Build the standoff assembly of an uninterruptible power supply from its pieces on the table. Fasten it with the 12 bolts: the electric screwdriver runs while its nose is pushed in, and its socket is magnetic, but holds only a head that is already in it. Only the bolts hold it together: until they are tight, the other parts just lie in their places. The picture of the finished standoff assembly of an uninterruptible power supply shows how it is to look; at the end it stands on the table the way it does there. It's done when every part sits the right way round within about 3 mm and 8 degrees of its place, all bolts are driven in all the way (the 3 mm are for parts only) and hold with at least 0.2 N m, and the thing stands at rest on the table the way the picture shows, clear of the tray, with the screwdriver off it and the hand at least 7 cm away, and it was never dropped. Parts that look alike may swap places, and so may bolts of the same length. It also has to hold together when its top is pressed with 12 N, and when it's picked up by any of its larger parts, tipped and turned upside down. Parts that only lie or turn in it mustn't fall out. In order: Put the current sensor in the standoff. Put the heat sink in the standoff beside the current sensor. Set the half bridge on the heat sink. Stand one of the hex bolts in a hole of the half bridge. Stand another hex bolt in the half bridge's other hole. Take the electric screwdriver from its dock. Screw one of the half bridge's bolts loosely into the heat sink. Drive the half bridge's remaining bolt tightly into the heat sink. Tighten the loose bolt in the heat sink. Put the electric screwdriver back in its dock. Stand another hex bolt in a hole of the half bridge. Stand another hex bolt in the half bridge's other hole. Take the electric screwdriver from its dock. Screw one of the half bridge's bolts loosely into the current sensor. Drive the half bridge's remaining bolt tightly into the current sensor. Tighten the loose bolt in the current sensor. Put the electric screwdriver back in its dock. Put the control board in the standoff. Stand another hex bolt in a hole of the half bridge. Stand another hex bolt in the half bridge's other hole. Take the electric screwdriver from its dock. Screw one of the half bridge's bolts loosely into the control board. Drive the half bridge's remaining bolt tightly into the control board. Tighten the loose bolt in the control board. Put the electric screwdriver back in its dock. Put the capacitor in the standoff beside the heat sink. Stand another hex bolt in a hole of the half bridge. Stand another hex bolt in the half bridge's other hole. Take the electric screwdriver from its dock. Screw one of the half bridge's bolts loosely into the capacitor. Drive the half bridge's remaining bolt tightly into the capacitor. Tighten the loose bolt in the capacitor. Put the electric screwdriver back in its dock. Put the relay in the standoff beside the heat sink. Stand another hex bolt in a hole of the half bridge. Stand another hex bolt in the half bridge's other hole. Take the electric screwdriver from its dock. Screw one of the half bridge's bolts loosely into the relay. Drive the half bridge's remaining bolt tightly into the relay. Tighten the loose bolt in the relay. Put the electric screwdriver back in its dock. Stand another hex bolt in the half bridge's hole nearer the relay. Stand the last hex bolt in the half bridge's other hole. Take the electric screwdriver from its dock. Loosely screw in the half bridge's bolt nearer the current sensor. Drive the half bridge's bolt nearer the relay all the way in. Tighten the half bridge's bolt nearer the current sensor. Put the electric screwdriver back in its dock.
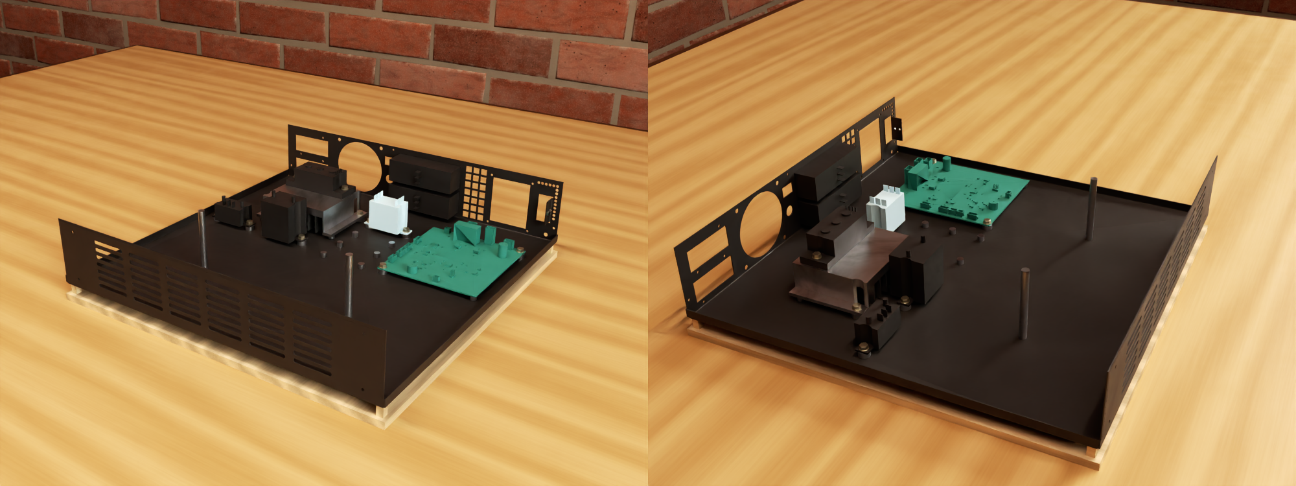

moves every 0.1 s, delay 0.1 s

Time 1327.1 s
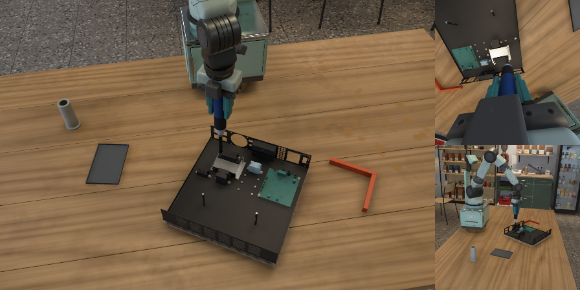C550 R499668422500600501409499540032e478548472

hold
hold
hold
R500500500
R500501500500499500500
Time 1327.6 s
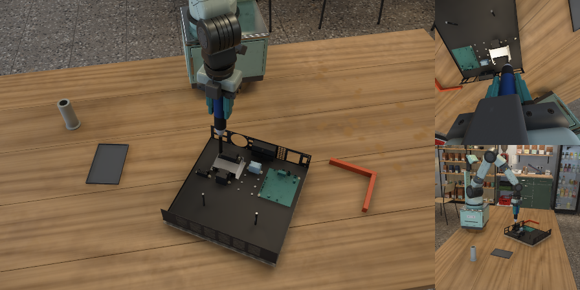C550 R499668422500600501408499540032e478548472

R499501500500489500500
R498501501500477500500
R498501501500472500500
R501501502500470500500
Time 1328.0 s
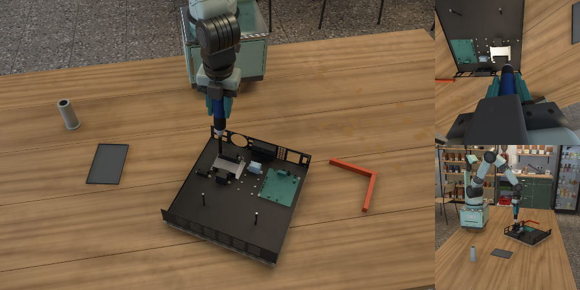C550 R499668422500600500402500518032e476549472

R502501501500470500500
R502501500500470500500
R502501499501470500500e488506495
R502501498500470500500
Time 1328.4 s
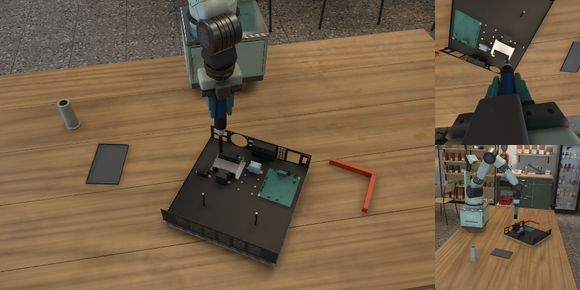C550 R499668422499600500402499479032e473550471

R500501498500471500500
R499501498500471499500
R497501498499471499500e485507498
R497501499499470500500
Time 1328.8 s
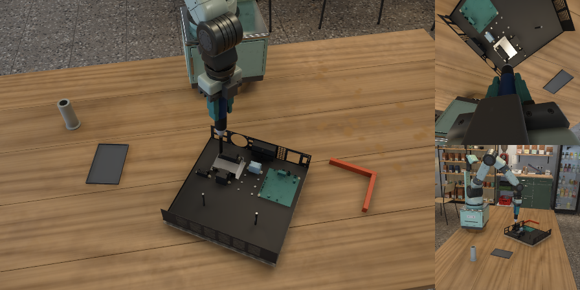C550 R499668421499600501425500434032e468552470

R498501501499470500500
R499501503500470500500
R500501502500470501500
R501501501500471501500e488509496
